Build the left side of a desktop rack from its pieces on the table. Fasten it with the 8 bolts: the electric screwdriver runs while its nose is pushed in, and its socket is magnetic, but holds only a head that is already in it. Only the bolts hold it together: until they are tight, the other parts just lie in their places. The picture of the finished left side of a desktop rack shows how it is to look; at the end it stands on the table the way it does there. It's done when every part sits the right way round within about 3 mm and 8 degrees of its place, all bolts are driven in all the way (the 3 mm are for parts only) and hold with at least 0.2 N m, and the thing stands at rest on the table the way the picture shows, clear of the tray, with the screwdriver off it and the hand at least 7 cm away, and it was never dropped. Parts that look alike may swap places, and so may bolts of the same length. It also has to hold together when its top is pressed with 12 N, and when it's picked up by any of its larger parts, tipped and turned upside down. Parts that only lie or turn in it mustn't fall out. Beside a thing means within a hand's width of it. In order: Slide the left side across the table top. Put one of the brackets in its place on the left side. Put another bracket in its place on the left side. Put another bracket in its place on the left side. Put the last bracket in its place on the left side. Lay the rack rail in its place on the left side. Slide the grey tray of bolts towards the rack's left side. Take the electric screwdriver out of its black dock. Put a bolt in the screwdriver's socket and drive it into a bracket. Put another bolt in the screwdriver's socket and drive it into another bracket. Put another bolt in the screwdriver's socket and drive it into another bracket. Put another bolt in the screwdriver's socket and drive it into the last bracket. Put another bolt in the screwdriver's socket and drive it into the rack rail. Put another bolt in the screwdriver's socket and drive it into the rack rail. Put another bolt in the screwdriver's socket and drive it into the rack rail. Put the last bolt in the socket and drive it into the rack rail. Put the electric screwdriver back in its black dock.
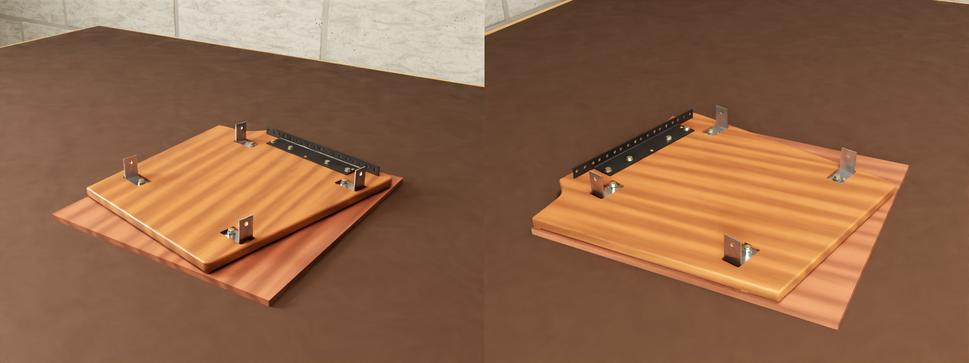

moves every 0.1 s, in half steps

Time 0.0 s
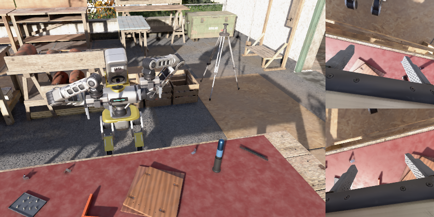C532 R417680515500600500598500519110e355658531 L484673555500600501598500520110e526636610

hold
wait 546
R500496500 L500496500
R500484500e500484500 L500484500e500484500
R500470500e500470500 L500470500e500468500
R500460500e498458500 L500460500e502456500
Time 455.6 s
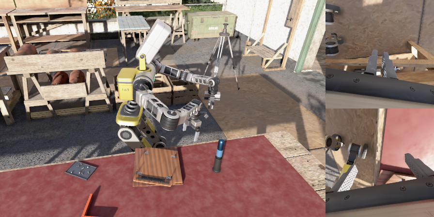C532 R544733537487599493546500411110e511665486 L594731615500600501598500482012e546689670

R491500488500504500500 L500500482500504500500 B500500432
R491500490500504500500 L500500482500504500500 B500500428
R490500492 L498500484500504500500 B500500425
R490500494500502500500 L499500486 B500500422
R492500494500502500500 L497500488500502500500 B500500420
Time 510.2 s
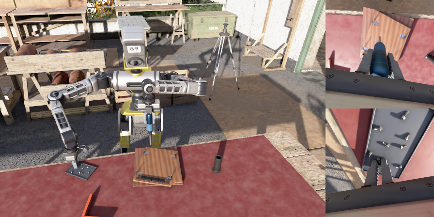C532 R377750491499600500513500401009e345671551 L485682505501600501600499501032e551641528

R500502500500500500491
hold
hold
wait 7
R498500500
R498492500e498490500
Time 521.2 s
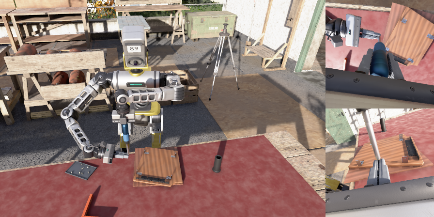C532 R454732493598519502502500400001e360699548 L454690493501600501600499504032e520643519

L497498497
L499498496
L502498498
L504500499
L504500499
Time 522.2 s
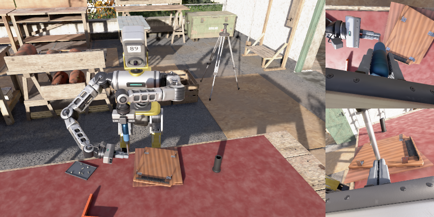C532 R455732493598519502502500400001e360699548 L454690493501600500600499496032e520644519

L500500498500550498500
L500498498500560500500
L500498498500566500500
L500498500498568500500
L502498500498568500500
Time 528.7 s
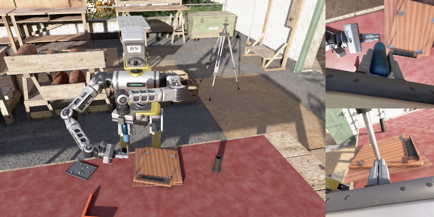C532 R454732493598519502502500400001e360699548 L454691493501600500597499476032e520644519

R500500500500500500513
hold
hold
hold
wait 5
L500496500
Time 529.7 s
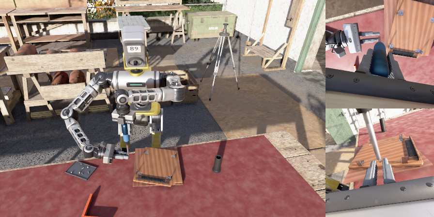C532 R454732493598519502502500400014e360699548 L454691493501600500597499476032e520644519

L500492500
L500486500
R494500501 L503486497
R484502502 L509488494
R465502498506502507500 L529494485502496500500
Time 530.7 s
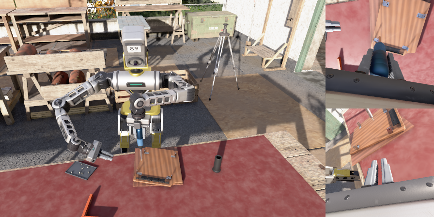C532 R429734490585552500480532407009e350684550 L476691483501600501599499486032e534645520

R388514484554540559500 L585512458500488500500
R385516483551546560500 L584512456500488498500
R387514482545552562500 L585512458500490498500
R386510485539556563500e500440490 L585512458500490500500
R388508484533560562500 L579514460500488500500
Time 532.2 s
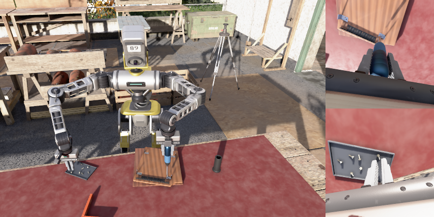C532 R374746483500600500400500495009e350662544 L508703466500600501600500501032e550653525

hold
hold
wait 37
R500504500 L500500502
R500510500 L500502502
R500516500 L502506502
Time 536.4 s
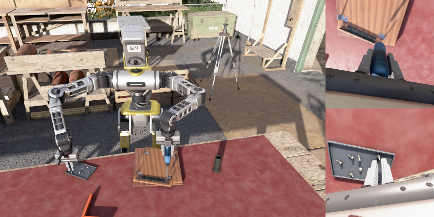C532 R374747483500600501400500495009e350662544 L509703467500600501600500501032e550653525

R500518500 L503510503
R500516500 L503510503
R498510500 L500506502
R498506500 L500504500
R500502500500500500491 L501502496
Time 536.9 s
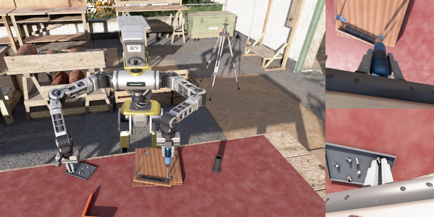C532 R374750483500600500400500495009e351664543 L509706467500600501600500501032e551654525

L502500500
L501500506
L497498505
L494498499
L497500497
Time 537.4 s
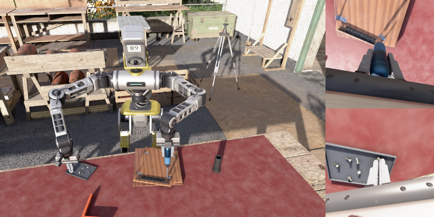C532 R374750483500600501400500495001e351664543 L509706467500600501600500501032e551654525

L506500499
L504500501
L497498505
R500496500 L494496501500500498500
R500486500e498486500 L499498494
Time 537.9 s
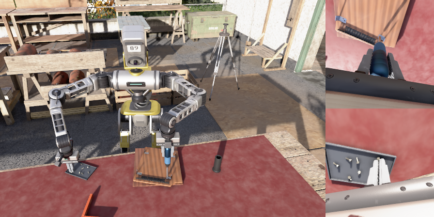C532 R374750483500600501400500495001e351664543 L509706467501600501600499501032e551654525

R500478500 L503500495e498496500
R500478502 L505498505
R500484502
L500500500
hold
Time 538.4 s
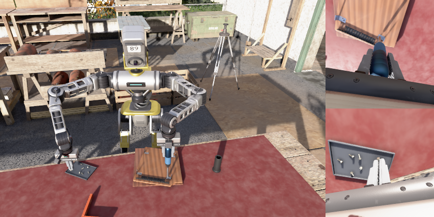C532 R374746483500600501400500495001e350661543 L509707467500600501600500501032e551654525

L500500498
L500500500
hold
hold
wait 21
R500494500 L500500498
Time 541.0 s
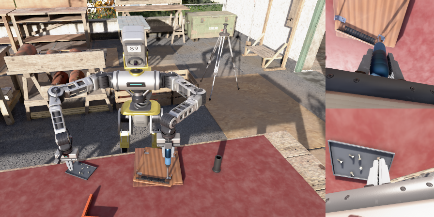C532 R374746483500600501400500495001e350661543 L509707467501600501600499501032e551654525

R500486500 L499502496
R508476500499494496500 L500500500
R519468502498488490500 L501498506
R541468507498478480500 L498498502
R562474511495464468500 L493498497
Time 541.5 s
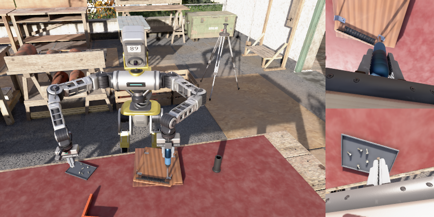C532 R377740483505600500401505488001e348659546 L509707467501600501600499501032e551654525

R583484512490452455500 L497500497
R596492515486444446500 L506498499
R602494516479442443500 L505498503
R604494515471444443500 L497500505
R604494515464448442500 L496500501
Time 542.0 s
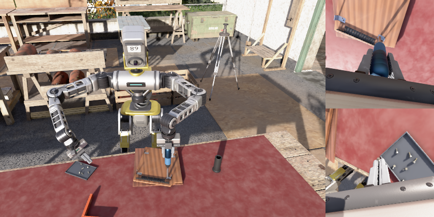C532 R404737487553585500434541437001e346667549 L509707467501600501600499501032e551654525

R604494513460452441500 L499500494
R605492511454456443500 L503498495
R604492513450460444500 L505498503
R600492516448466444500 L501498504
R594490516447474446500 L494500499
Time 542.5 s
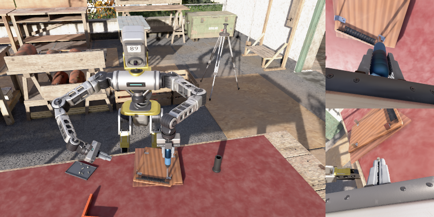C532 R432734491589546501487527405001e350685550 L509708467500600501600500501032e551655525

R585488512455482455500e534566498 L495500497
R578490509465488465500 L503500495
R565494506477492479500 L504500499
R548498505488496491500 L501502504
R531498503
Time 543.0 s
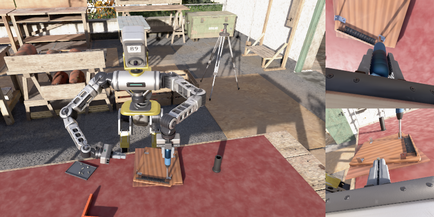C532 R451732493598519502502500400001e359698549 L509708467501600501600499501032e551655525

R521500501 L500502500
R510500500 L500502498
R504500499500500500500
hold
hold
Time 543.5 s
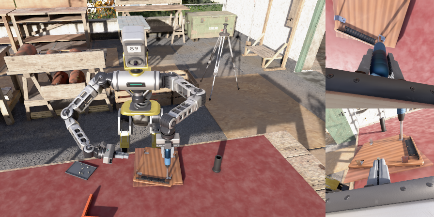C532 R454732493598519502502500400001e360699548 L509708467501600501600499501032e551655525

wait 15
L502504500
hold
L502506498
hold
L502506498
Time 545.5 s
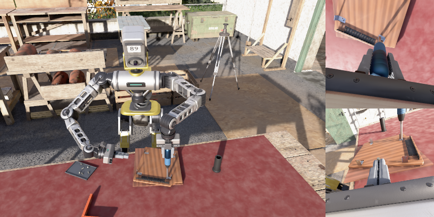C532 R454732493598519502502500400001e360699548 L509708467501600501600499501032e551655525

L502508500
hold
L502508500
hold
L502508498
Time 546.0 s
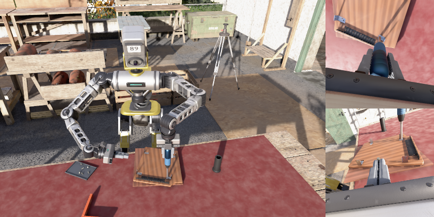C532 R454732493598519502502500400001e360699548 L509708467500600501600499501032e551655525

hold
L502508498
L502508500
hold
L502508500
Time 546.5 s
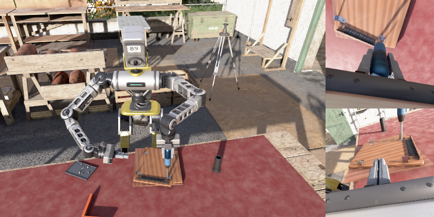C532 R454732493598519502502500400001e360699548 L509708467501600501600499501032e551655525

hold
hold
hold
L502510500
hold
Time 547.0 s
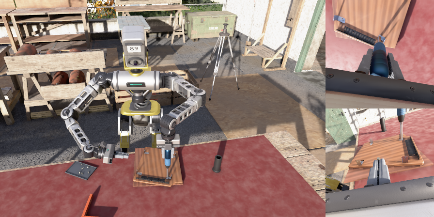C532 R454732493598519502502500400001e360699548 L509709467500600501600499501032e551655525

hold
hold
L502508498
L502510498
hold
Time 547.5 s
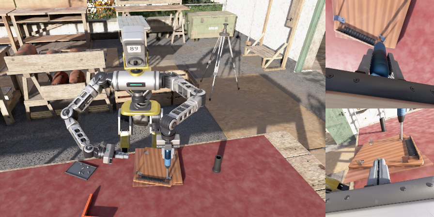C532 R454732493598519502502500400001e360699548 L509709467500600501600500501032e551656525

hold
hold
hold
hold
hold
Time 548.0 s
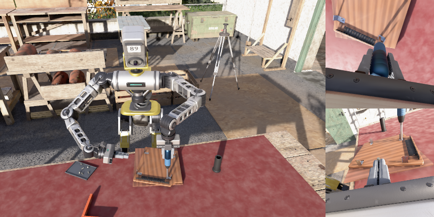C532 R454732493598519502502500400001e360699548 L509709467501600501600499501032e551656525

hold
hold
L502508500
hold
hold
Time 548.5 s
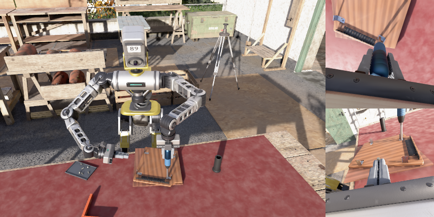C532 R454732493598519502502500400001e360699548 L509709467501600501600499502032e551656525

hold
hold
hold
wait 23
L502506498
L502504498
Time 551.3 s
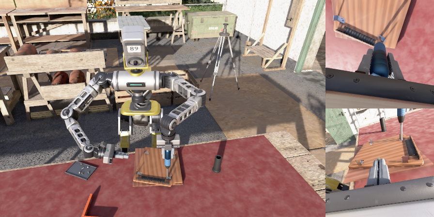C532 R454732493598519502502500400001e360699548 L509709467500600501600500501032e551656525

L502500500
L504498499
L504498499
L504498499500496498500
L502498500
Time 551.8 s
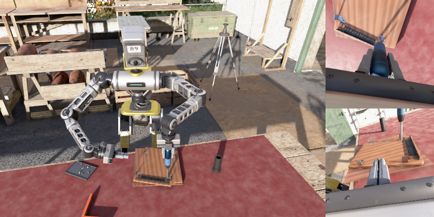C532 R454732493598519502502500400001e360699548 L509709467500600501600500503032e551655525

L502498500500496498500
L502496500500496498500
L502492500
L502490500
hold
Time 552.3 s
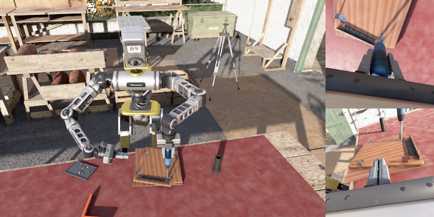C532 R454732493598519502502500400001e360699548 L509708467500600501600500505032e551655525

L500492500
hold
hold
hold
hold
hold
hold
hold
hold
hold
hold
hold
hold
hold
hold
hold
hold
hold
hold
hold
hold
hold
L500498500
hold
hold
hold
L500498500
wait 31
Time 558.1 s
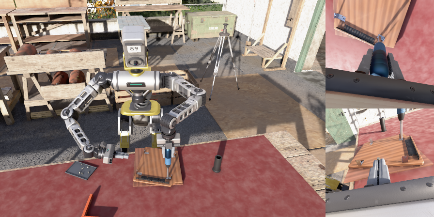C532 R454732493598519502502500400001e360699548 L509707467501600501600499505032e551655525

L500490500
L500476500500502500500
L500464500500504500500
L498460500500504500500
L493466504500504500500
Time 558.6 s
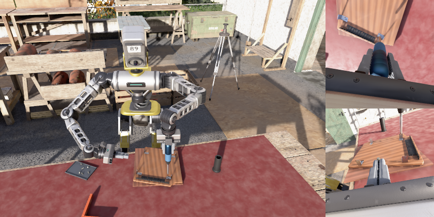C532 R454732493598519502502500400001e360699548 L509700467501600501600499502032e550652525

L485478507
L469484515
L448482524
L431476530
L420474537
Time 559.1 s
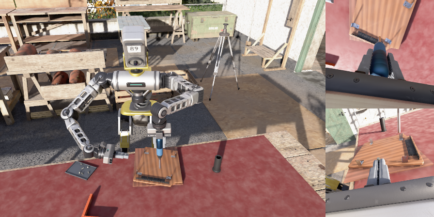C532 R454732493598519502502500400001e360699548 L496695473501600501600499501032e547649524

L415472540e463478490
L413470540
L413468540
L415470540
L416472537
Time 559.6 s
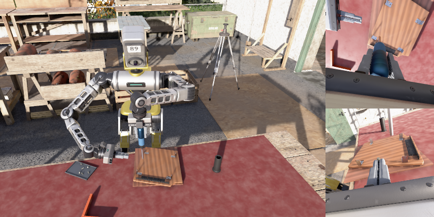C532 R454732493598519502502500400001e360699548 L473688483501600501600499501032e534644521

L417478539
L424486536
L437494529
L453502521
L472506512
